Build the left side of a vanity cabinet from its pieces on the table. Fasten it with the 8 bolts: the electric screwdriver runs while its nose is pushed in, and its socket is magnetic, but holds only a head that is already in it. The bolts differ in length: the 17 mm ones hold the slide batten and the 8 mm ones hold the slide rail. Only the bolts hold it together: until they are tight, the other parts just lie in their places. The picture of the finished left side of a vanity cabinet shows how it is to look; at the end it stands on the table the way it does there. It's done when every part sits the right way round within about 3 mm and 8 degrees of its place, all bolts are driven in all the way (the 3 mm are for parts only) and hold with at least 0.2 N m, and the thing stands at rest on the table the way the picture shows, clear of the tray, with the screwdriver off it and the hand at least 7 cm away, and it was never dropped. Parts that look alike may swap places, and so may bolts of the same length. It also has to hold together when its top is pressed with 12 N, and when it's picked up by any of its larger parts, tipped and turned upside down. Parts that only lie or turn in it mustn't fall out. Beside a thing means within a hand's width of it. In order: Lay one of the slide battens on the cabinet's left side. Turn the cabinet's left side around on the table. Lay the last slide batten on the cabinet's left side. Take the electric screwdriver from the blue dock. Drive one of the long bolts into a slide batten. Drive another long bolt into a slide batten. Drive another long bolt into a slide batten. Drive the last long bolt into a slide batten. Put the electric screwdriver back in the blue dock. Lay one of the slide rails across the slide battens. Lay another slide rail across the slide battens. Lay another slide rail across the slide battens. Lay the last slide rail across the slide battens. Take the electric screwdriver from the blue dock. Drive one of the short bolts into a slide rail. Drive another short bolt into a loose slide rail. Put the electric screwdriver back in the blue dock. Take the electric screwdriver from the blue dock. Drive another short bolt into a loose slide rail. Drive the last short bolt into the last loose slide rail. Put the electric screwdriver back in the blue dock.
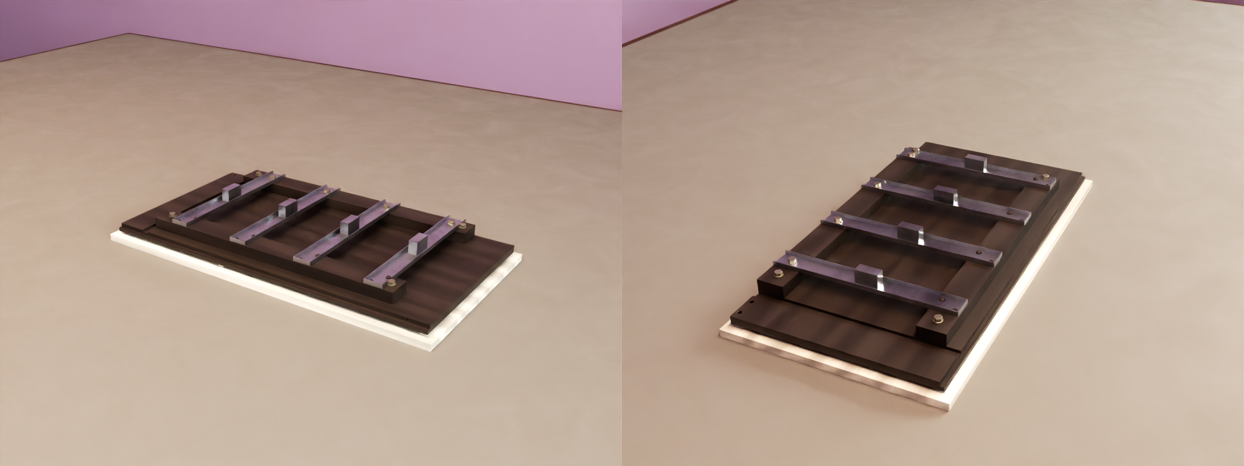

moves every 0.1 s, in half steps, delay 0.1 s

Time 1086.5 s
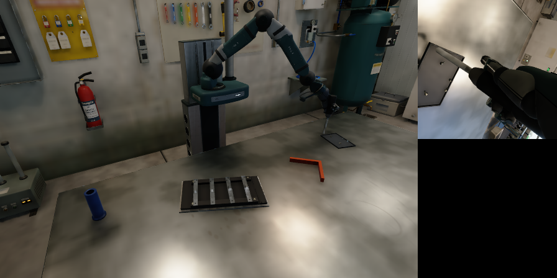C528 R661611518543552426565539565000t566596579i521541580m506535572e566503553

R526506478504506496500
R520510484503504497500
R510512493503502497500
R504514499
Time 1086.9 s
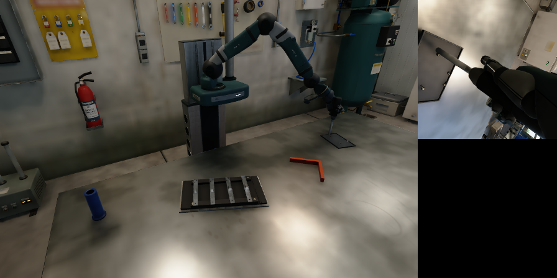C528 R664614515542552426568537564000t566596579i521541580m506535572e568507551

R501510501
R501506501
R500504503
hold
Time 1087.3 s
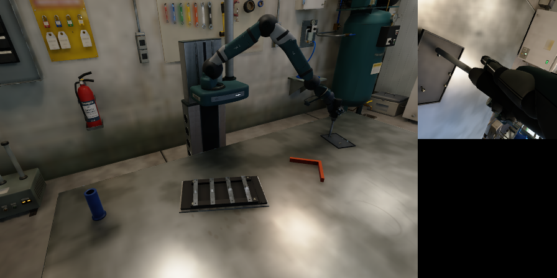C528 R665615515542552426568536564000t566596579i521540580m505535571e569508551

R499506501i500498493m500502491
hold
hold
Ri500498493m499502491
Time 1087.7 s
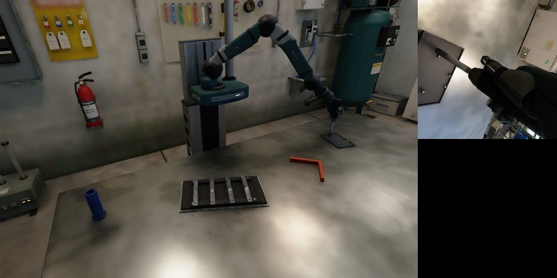C528 R665615515542552426568536564000t566596579i521540580m506534571e569508551

hold
R499502499
Ri500498492m500503490
hold
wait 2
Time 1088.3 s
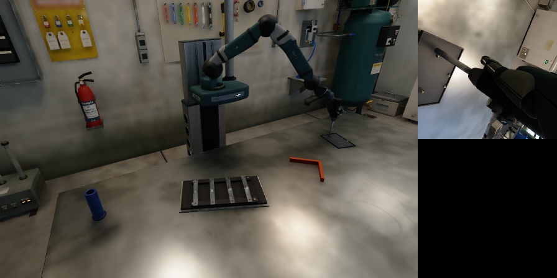C528 R665615516542552426568536564000t566596579i521539579m505534571e569508551

Rm499503490
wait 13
R499496496500500500500
R500482494
R506480492501502499500
R509490492
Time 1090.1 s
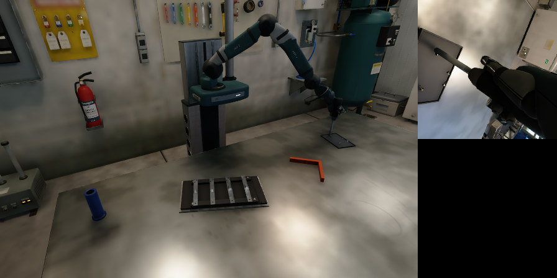C528 R666613514542552426569535563000t566596579i521539579m505534571e568507551

R509502492
R506506497
R507502504
R512498513500498500500
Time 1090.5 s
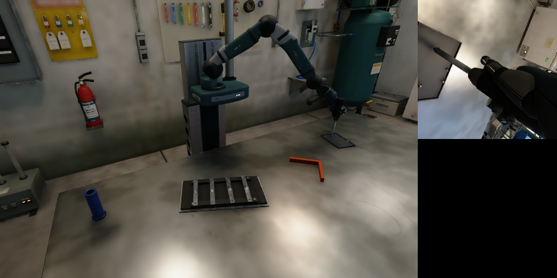C528 R667614514542552426569535563000t566596579i521539579m505534571e570509550

R518498519500496500500
R520502522501496501500
R520502522501496501500
R522500523500496500500
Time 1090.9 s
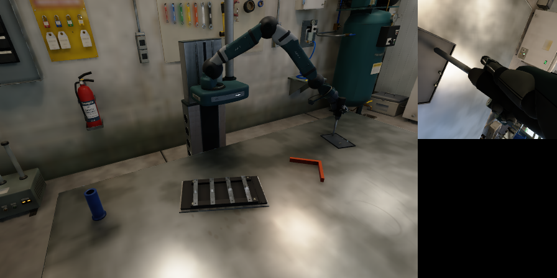C528 R672614518543552427567536565000t566596579i521539579m505534571e571511552

R522500523500496500500
R518500522500496500500
R511500517
R502498514501498499500
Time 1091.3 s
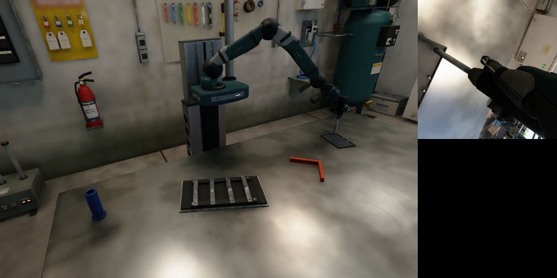C528 R675614521545552428565536567000t566596579i521539579m505534571e573512553

R500498511
R498500510
R498500507
R498498507
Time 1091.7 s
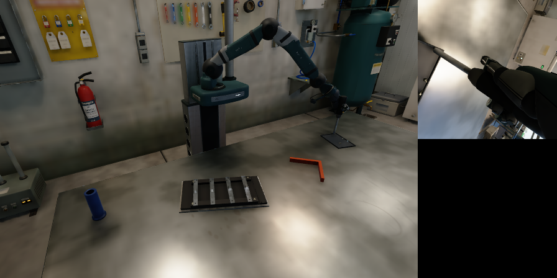C528 R675614522546552428565535567000t566596579i521539579m505534571e572512554

R498492504
R497484506501500501500
R491482511501498501500
R484486518
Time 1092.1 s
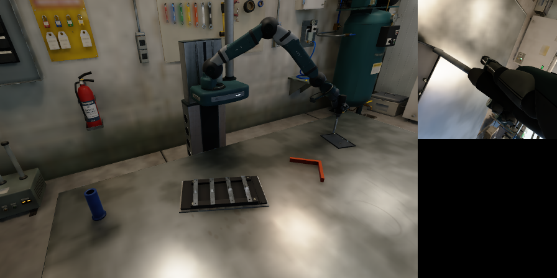C528 R674612523546552428564536568000t566596579i521539579m505534571e571510554

R477494522
R475498523501498501500
R482498516
R491500508
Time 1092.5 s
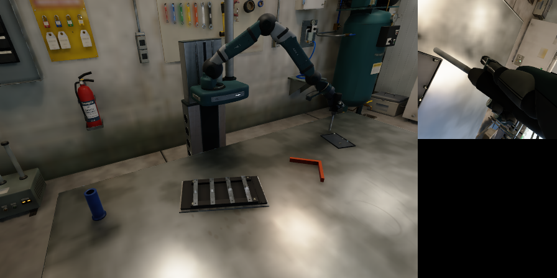C528 R669611527547553429563536569000t566596579i521539579m505534571e569507556

R497500503500500500500
hold
hold
hold
hold
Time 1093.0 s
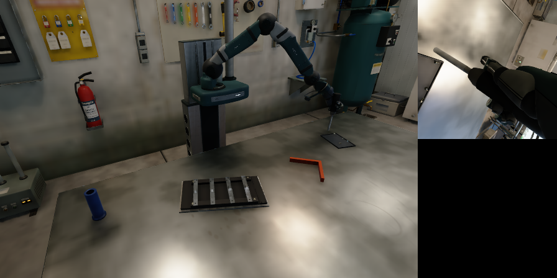C528 R669612527547552429563536569000t566596579i521539579m505534571e569506556

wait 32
R503498500
R517498492501502499500
R529498484502502496500
R523504487
R512510495
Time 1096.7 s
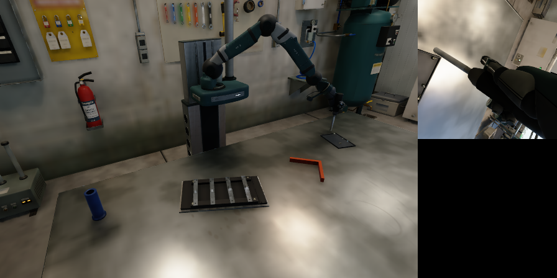C528 R673612525547552429565535568000t566596579i521539579m505534571e571509555

R503510500500500500500
R501506501
R502502496
R502500493
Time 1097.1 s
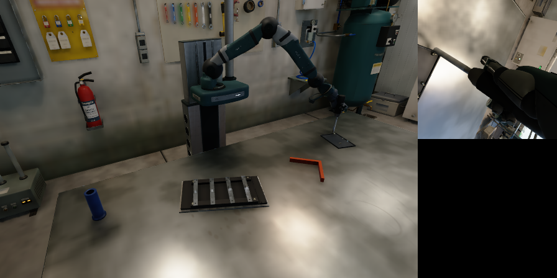C528 R674614524547551428565535568000t566596579i521539579m505534571e572511554

R502500493501502499500
R500500494
R497500494
R497498494501500501500
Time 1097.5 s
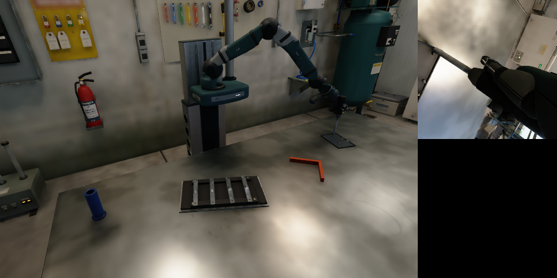C528 R675614522547551428566534567000t566596579i521539579m505534571e572512554

R499496496
R500492500
R494486505
R488482511
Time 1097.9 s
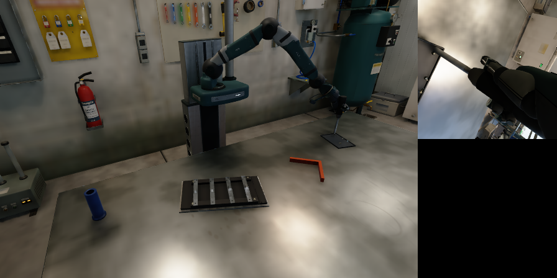C528 R674613522546551428566534567000t566596579i521539579m505534571e572511554

R481486521
R479494525500496500500
R485498519
hold
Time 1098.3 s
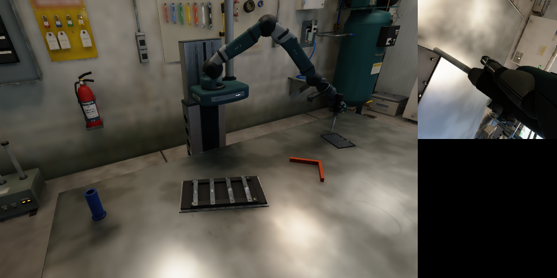C528 R671611526548551428565534568000t566596579i521539579m505534571e570507555

hold
hold
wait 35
R501498499
R512498486501502501500
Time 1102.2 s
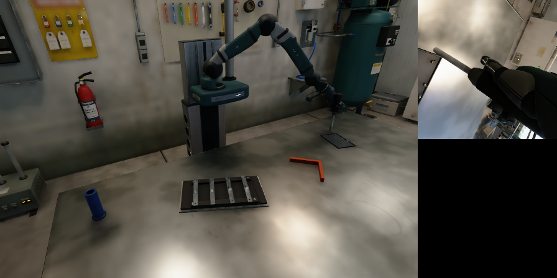C528 R671611526548551428565534568000t566596579i521539579m505534571e570507555

R521500472501504501500
R522502471503504500500
R518504478501504499500
R510506488
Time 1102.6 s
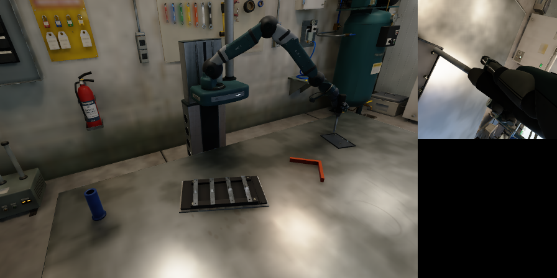C528 R675612520546551427567534566000t566596579i521539579m505534571e572511553

R504508496
R499510501
R498506504
R497504511501498501500
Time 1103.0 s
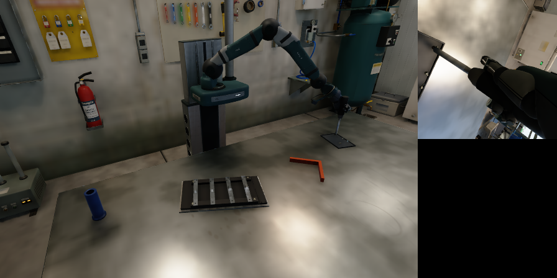C528 R675614519546551427567534566000t566596579i521538579m505534570e573512553

R497502514
R495500515500498500500
R495500513500498500500
R497500511
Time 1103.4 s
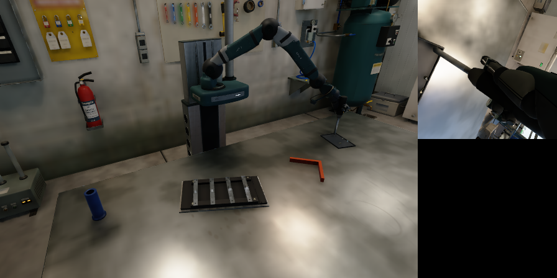C528 R675614522546551428566534567000t566596579i521538579m505534570e572512554

R498500510
R497498508i500499492
R497496506
R500490506
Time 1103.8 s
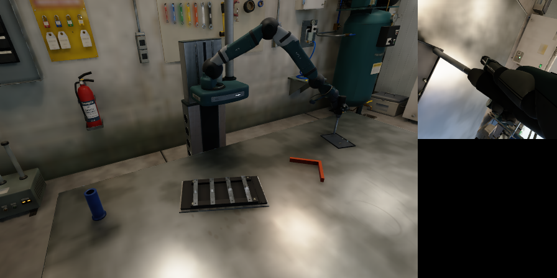C528 R674614522547551428566534567000t566595579i521538578m505534570e572511554

R498484507
R490484512501498501500
R481488518
R478494520501498499500
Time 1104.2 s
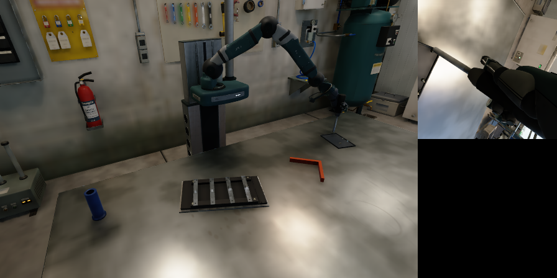C528 R673612524547551428565535568000t566596579i521538578m505534570e570508555

R478498520501498499500
R485500514
hold
hold
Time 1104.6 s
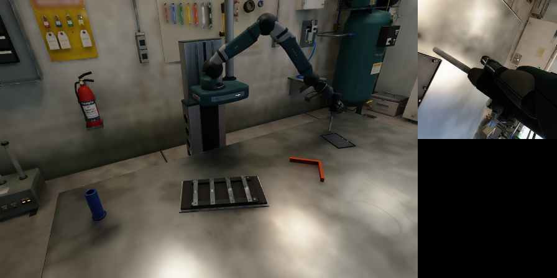C528 R669611527548551429565534568000t566596579i521538578m505534570e569507556

hold
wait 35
R499498499503502500500i500499493m500503491
R496498481511512500500i500499494m500502492
R491500461523524501500i500499495
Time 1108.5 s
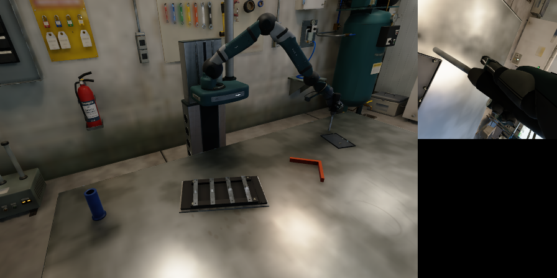C528 R669611526546553429567532567000t566596579i521538578m505534571e569507555

R485508440535538500500m500502493
R480514429544548500500
R474516428547554497500i500499495
R467518435547554497500
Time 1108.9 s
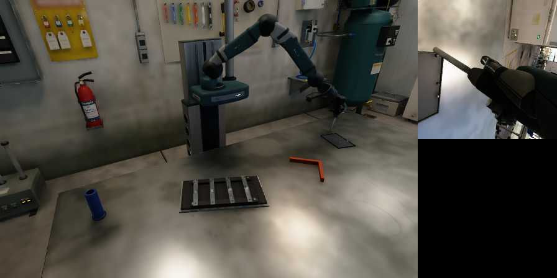C528 R663616511521575437589512545000t566596579i521538579m506534571e569508549

R457520445545556496500i500499496m499502494
R449526454545556496500
R446532466546556493500
R444538475544556492500
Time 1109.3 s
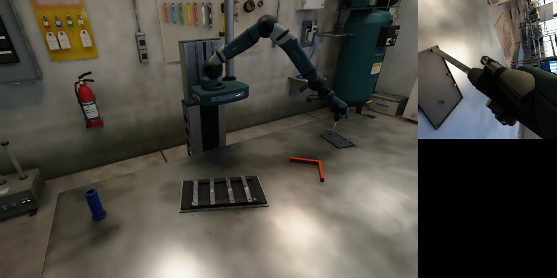C528 R652623503504592460600499508000t566596579i521538579m505534571e567509543

R444544490544556492500
R446550504546556493500
R447556517546556493500
R445558526543556493500
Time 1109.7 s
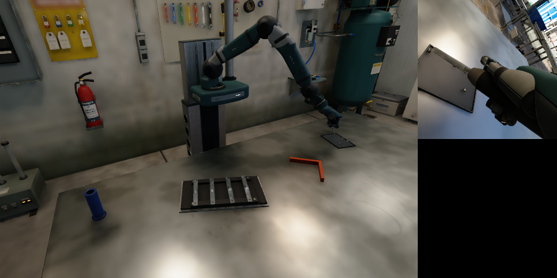C528 R642633505499599487596497471000t566596579i521538579m505534571e566510539

R451552535543554493500
R456546538538550494500
R468534533530540494500
R481522523520526498500
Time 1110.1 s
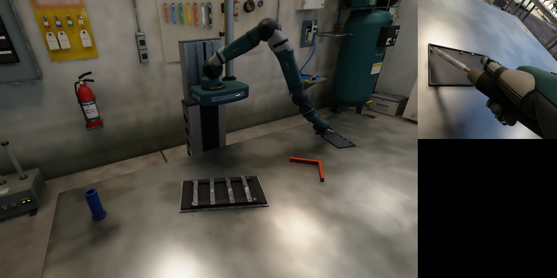C528 R633643514505599516579505438000t566596579i521538579m505534571e567512538

R492508512510514499500
R498502504
hold
hold
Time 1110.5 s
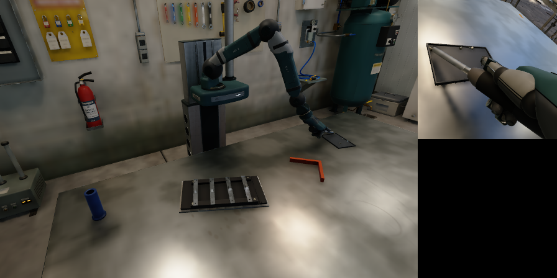C528 R633644515506598518576507436000t566596579i521538579m505534571e568513538

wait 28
R500500497
R499502493
R500506494
R502506496
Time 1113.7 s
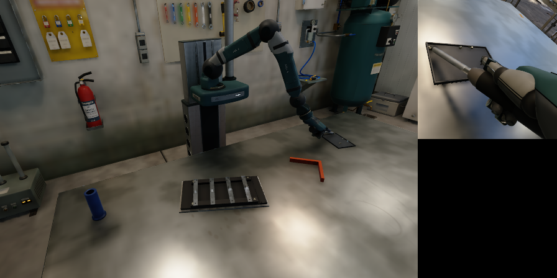C528 R633645514506598518576507436000t566596579i521538579m505534571e568514538

R501506499
R501504499
R500504500
R500504500
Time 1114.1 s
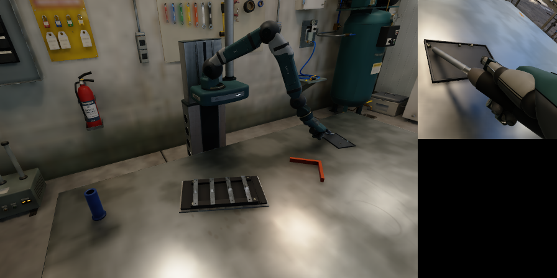C528 R633646513506598518576507436000t566596579i521538579m505534571e569515537

hold
hold
R497500500
R499500499500500500500
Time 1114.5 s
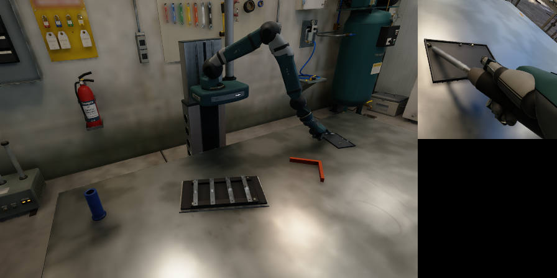C528 R633647514506598518576507436000t566596579i521538579m505534571e569515537

R499500499
hold
R497498497500500500500
hold
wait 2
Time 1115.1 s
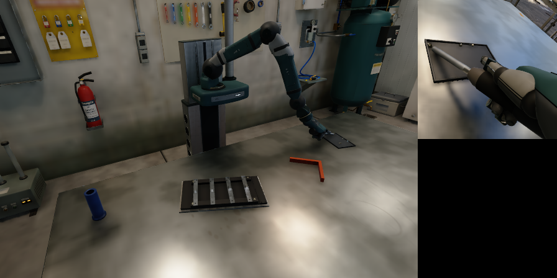C528 R633647514507598518576507435000t566596579i521538579m505534571e569515537

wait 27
R499500499
R500500500
R503498503499498501500
R506498500
R507498499
R506500497
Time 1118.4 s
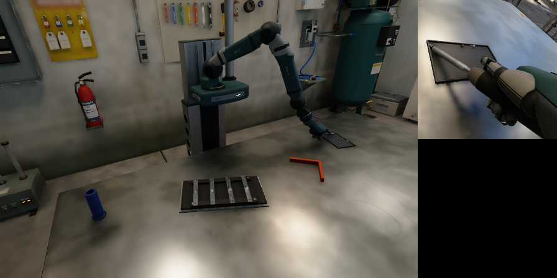C528 R635647514506598518577507436000t566596579i521538579m505534571e570516538

R504500499
R503500500
R503498500
R503498500499498501500
